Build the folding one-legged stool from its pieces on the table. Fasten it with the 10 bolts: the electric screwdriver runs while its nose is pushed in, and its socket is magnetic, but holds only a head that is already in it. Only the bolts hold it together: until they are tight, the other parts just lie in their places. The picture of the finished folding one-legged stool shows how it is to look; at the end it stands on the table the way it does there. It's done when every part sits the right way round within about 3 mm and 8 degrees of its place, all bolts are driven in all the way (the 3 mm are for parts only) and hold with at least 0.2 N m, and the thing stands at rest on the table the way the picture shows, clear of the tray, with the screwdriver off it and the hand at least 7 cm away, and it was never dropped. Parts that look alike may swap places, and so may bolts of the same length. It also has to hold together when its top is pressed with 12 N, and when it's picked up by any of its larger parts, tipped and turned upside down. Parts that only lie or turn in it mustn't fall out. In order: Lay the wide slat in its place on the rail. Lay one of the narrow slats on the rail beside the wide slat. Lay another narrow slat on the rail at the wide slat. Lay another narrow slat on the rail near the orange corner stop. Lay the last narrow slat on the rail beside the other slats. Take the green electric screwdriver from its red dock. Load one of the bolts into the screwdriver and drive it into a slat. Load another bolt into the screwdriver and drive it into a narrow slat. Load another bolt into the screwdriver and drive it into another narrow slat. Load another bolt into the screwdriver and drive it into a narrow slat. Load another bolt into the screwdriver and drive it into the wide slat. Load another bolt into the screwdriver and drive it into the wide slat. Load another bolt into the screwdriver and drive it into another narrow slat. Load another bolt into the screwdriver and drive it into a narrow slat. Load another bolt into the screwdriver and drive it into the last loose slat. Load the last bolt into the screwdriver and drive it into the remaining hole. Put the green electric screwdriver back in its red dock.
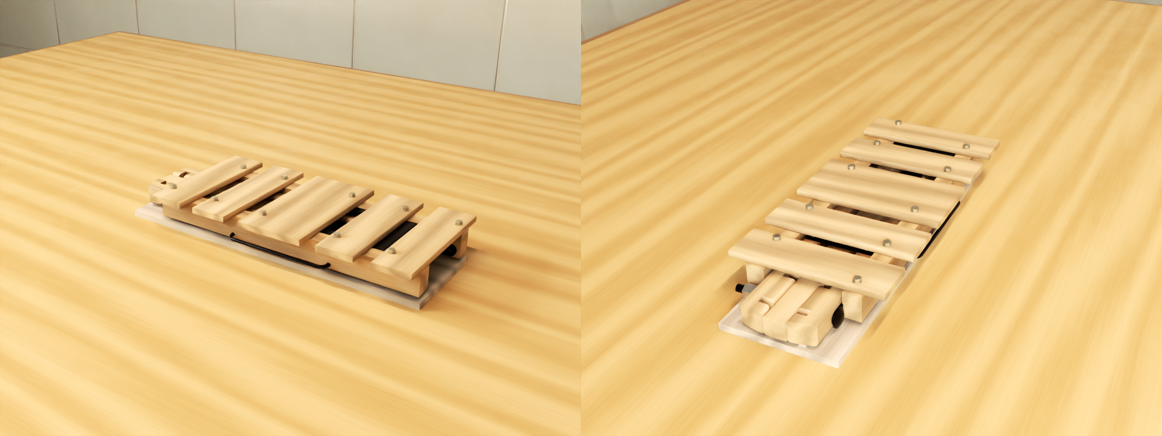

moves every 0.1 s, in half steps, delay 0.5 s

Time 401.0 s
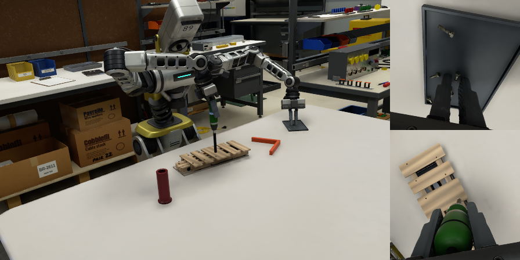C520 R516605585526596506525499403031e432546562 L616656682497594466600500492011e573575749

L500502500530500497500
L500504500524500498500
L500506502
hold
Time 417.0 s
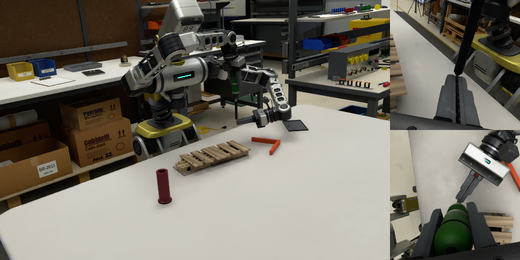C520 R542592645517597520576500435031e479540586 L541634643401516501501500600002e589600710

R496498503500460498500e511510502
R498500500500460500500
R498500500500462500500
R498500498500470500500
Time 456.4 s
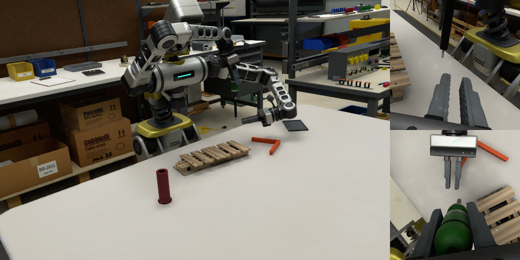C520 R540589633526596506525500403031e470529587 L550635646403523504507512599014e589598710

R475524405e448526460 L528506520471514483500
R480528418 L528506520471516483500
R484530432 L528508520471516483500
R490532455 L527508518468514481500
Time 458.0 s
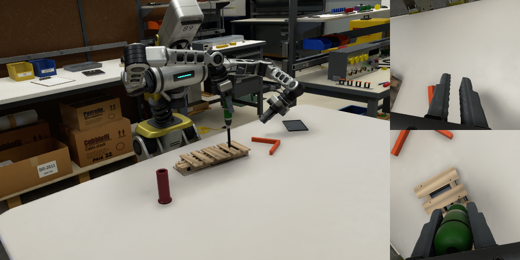C520 R530605594526596506525499403031e449543565 L574641661430572503565561545014e587589726

L530506521485530482500
L530506519487530482500
L530504519488530480500
L530504519488532480500
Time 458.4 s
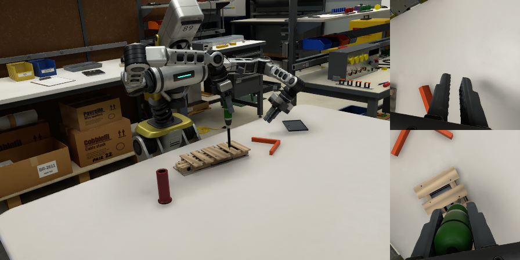C520 R530605594525596506525500403031e449543565 L581642666442581503580556518014e586587729

L532504519491532481500
L532506519491532481500
L532504519491532481500
L530504519489532482500
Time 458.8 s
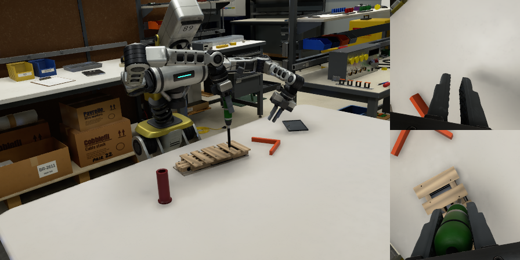C520 R530605594525596506525499403031e449543565 L586643669453588506588547497014e585585732

L529506517489530482500
L529506517491530481500
L529504517491532481500
L529504517491532481500
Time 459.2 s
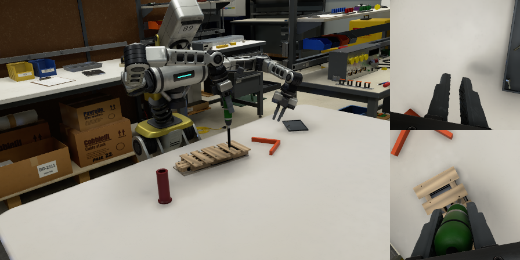C520 R530605594526596506526499403031e449543565 L594644674469595509590532470014e583584735

L531504517489532482500
L531506515489530484500
L529510515491528483500
L518522511494520487500
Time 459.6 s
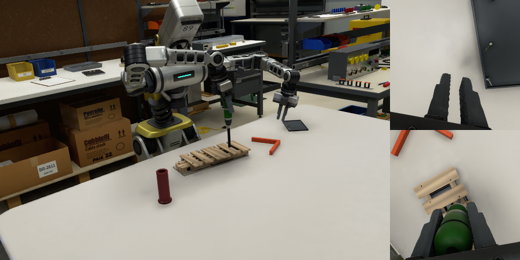C520 R530605594526596506526499403031e449543565 L600646678485599506583517447014e581582739

L509532507497512492500
L505526503
hold
hold
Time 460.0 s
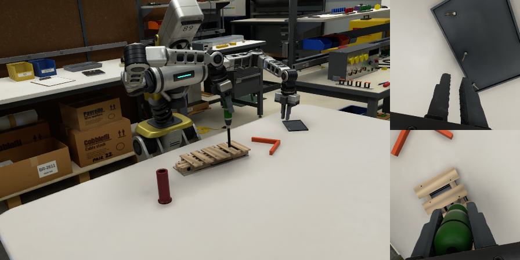C520 R530605594526596506526499403031e449543565 L607647681498600501571502430014e578579744

hold
hold
hold
hold
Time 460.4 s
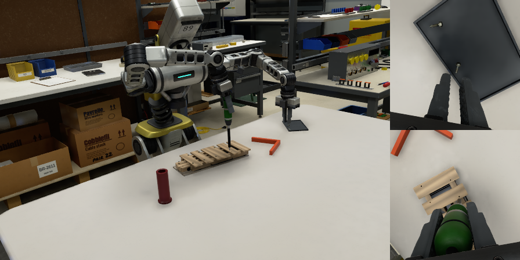C520 R530605594525596506525499403031e449543565 L608652682500600500569501428014e578579744

hold
hold
hold
hold
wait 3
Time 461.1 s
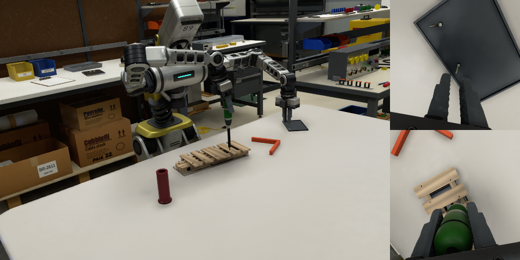C520 R530605594526596506525499403031e449543565 L607652681500600500569500428014e578578744

hold
hold
hold
hold
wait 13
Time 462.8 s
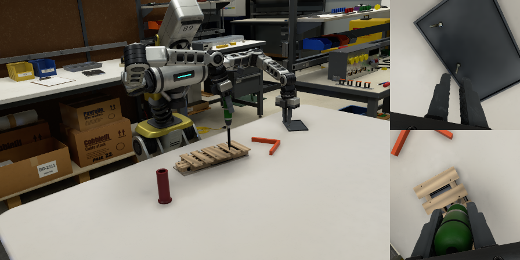C520 R530605594526596506525499403031e449543565 L607652681500600500569500428014e578579744

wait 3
R502500500 L505504505500504500500
R508502501 L512506510500506500500
R510504500 L517508515
R508504501 L519510515
R504504501 L514512512
R502504502 L509512507
R500504500 L505512505
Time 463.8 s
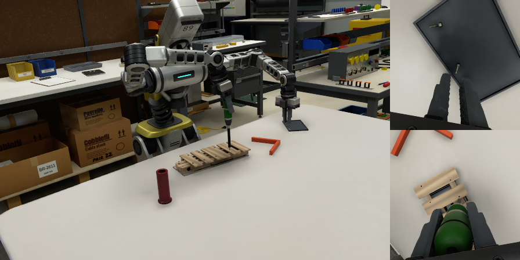C520 R531605594526596506525499403031e450543565 L608652682500600500568500426014e577578744

R500504500 L502512502
R500502498 L500510500
R502500498 L498508500
R502498500 L498506500
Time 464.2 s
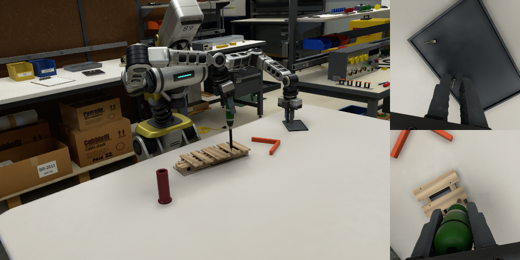C520 R532606595526596506525499403031e451544566 L612654685500600500567501426014e577579744

R501498504 L500504500
R497498505
R494498501 L500502500500500500486
R497498496
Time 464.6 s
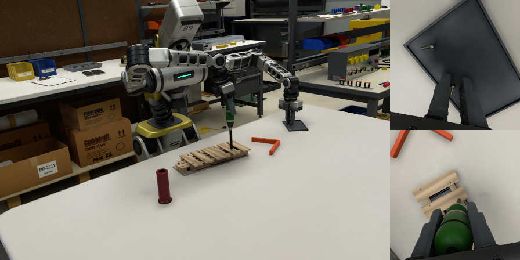C520 R532607594525597507526500403031e451544565 L612657685500600500567500426014e578579744

R503498495
R504500499
R503500506
R501502504
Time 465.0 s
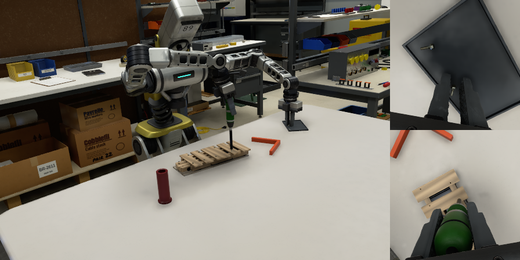C520 R532607595526597506526499403031e451544565 L612657685500600500567500426011e578579744

R498500500
R498500498
hold
hold
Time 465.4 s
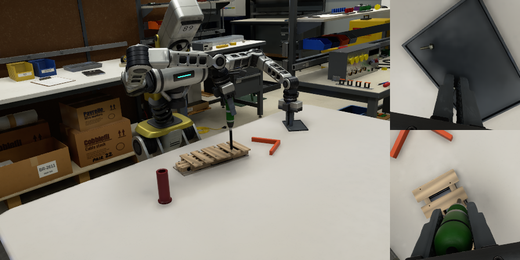C520 R532607594525597506525500403031e452544565 L612657685500600500567500426006e578579744

hold
hold
hold
hold
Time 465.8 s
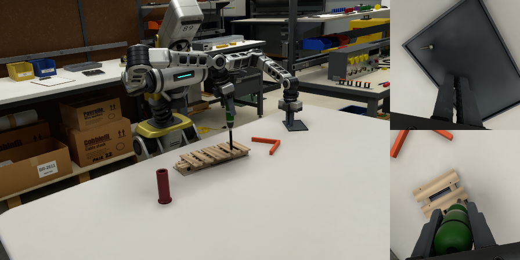C520 R532608595526596506526499403031e451544565 L612657685500600500567500426006e578579744

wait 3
R500500500 L500500502
R500504500 L504492501
R500508500 L513484502
R500512500 L522488500
R500512500 L528498497
R500516500 L522510498
R500514500 L510514498
hold
